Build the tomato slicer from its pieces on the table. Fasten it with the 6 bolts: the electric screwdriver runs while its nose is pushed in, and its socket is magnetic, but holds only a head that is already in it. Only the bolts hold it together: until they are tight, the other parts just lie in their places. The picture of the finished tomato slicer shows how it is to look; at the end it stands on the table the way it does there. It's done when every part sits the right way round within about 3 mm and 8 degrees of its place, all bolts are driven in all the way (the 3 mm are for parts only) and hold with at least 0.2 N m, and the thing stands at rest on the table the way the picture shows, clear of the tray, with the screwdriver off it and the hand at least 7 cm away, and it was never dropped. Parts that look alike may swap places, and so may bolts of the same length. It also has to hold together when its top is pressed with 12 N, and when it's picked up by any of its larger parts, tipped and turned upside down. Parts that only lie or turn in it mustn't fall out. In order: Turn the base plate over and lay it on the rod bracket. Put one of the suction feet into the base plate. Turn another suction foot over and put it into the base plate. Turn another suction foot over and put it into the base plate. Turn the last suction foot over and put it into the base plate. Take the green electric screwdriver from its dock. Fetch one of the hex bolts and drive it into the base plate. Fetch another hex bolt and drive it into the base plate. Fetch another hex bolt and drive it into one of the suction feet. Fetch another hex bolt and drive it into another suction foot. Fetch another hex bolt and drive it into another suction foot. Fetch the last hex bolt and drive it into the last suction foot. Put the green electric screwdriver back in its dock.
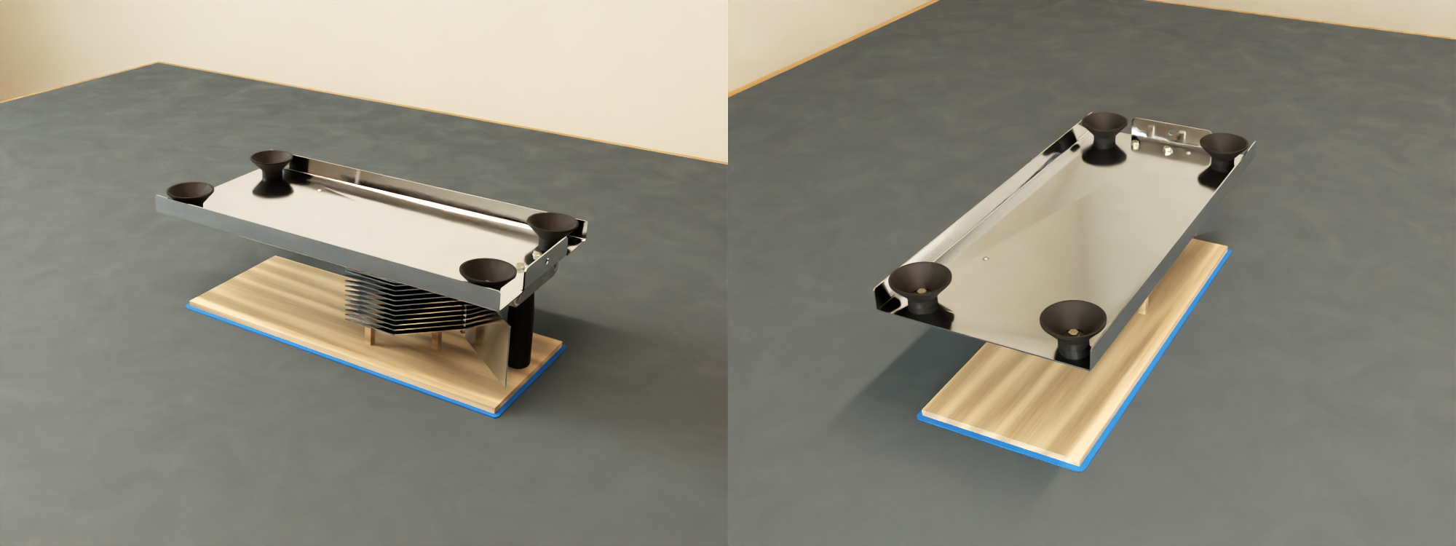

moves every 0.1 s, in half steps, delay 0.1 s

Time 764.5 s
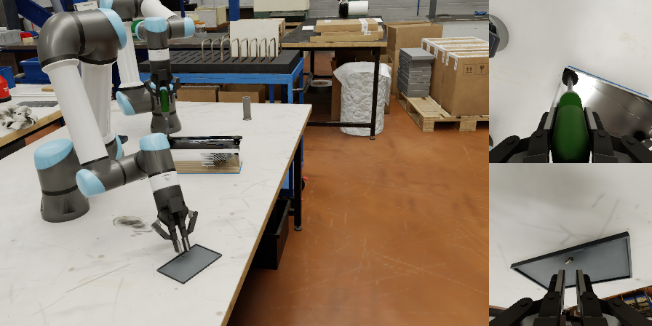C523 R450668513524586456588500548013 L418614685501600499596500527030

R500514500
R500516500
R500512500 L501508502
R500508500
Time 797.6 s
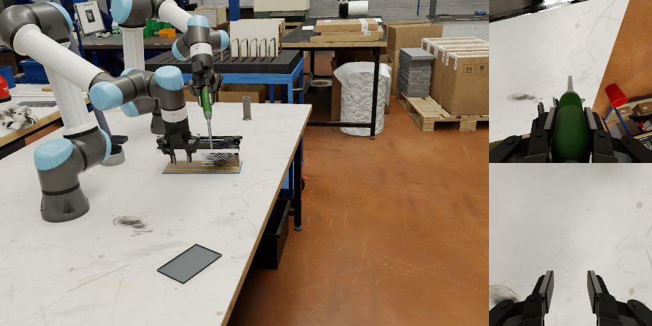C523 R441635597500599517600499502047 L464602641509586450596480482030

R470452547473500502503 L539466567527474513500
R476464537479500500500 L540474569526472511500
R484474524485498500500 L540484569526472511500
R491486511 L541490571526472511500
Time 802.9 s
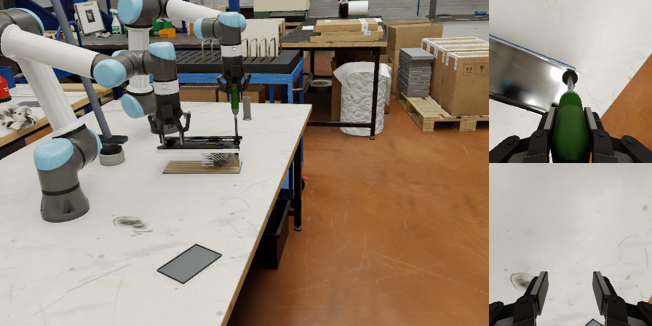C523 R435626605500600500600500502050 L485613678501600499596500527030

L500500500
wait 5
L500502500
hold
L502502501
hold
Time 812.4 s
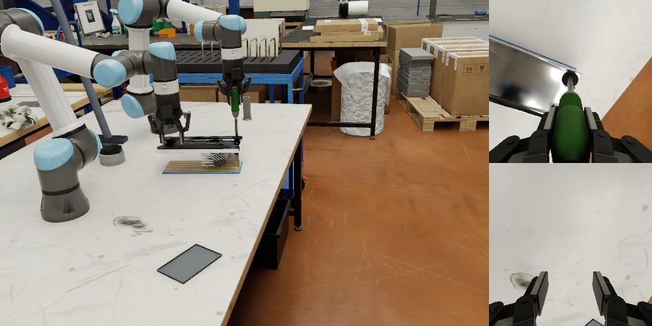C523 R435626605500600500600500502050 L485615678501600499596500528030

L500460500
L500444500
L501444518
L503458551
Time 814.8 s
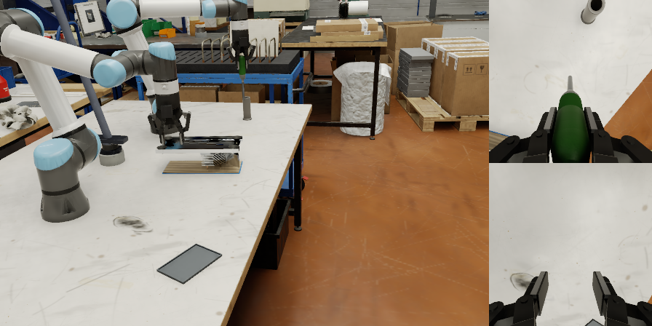C523 R435626605500600500600500502050 L492602785501600498596499527030

L512500603
L512498601
L509498600
L508502594
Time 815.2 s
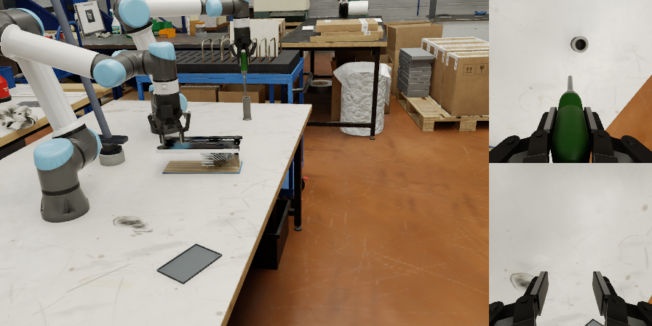C523 R435626605500600500600500502050 L494602805501600498596499527030

L506512574
L503524543
L501524516
L499514504
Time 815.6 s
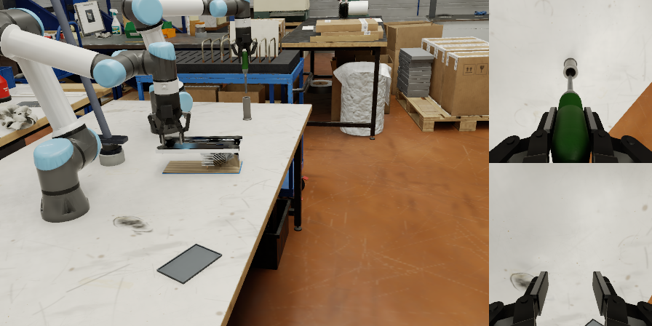C523 R435626605500600500600500502050 L495605821501600499596499527030

hold
hold
hold
hold
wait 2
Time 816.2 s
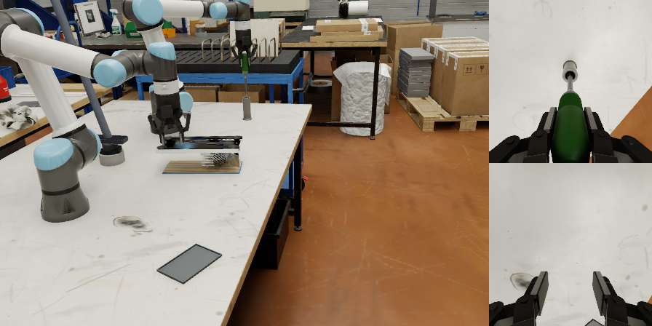C523 R435626605500600500600500502050 L495606821501600499596499527030

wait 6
L500506500
L501530502
L499556502
L498570501
L498574499
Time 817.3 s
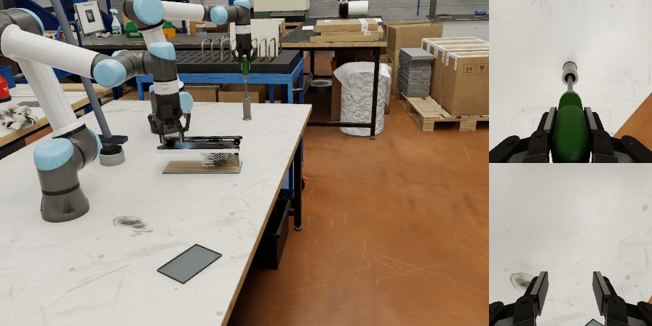C523 R435626605500600500600500502050 L495615821501600499596500527030

L498574501
L501568502
L501556502
L498538501
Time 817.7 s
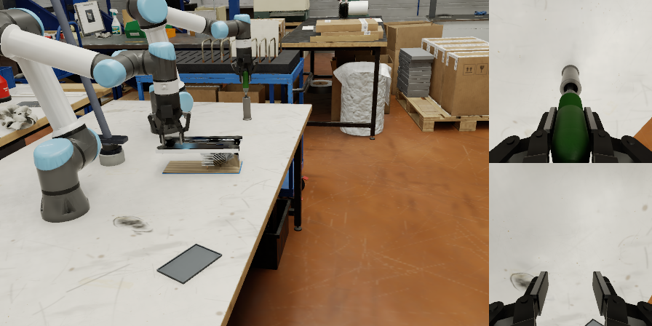C523 R435626605500600500600500502050 L495631822501600499596500527030

L498526501
L499518498
hold
hold
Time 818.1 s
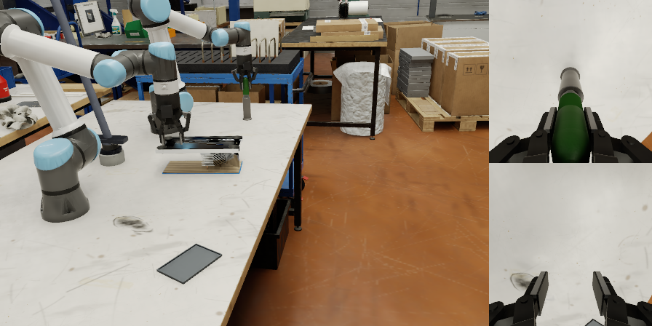C523 R435626605500600500600500502050 L495636821502600499596499527030

hold
hold
L498502501500500500520
hold
hold
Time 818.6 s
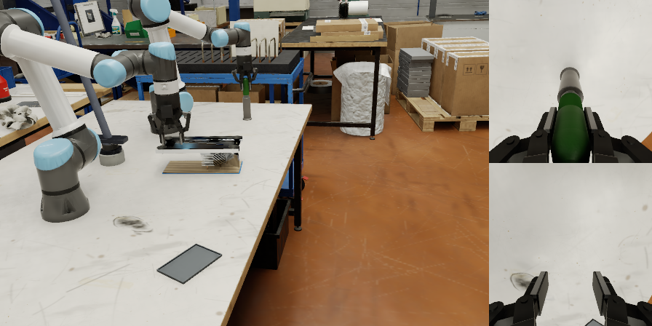C523 R435626605500600500600500502050 L495636821502600499596499527051

hold
hold
hold
L500498500
L500478500
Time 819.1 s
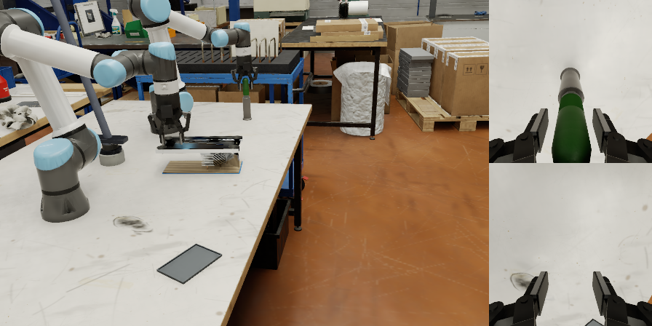C523 R435626605500600500600500502050 L495636821502600499596499527050

L500456500
L500436500
L500430500
L501436502
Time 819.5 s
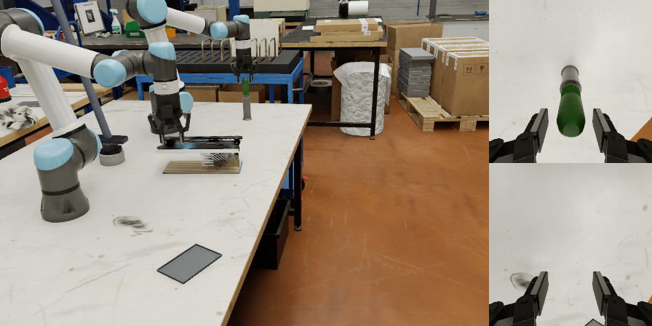C523 R435626605500600500600500502050 L495624821502600499596498527050

L501456502
L501476502
hold
hold
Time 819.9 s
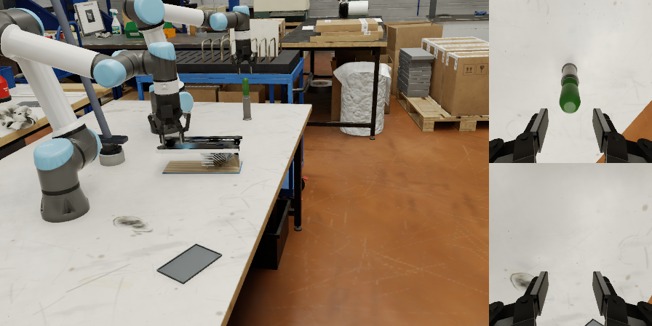C523 R435626605500600500600500502050 L495617822502600499596499527050

hold
hold
hold
hold
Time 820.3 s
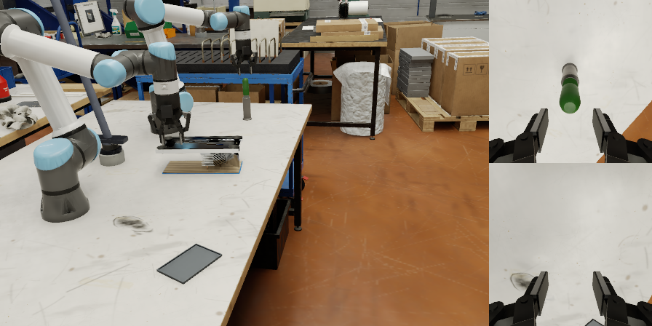C523 R435626605500600500600500502050 L495618822502600499596499527050

hold
hold
hold
hold
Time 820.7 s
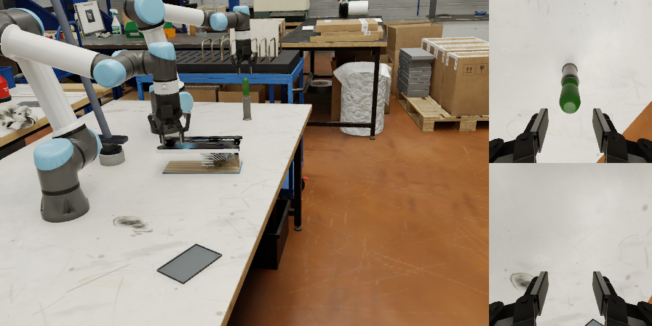C523 R435626605500600500600500502050 L495618822502600499596499527050

done
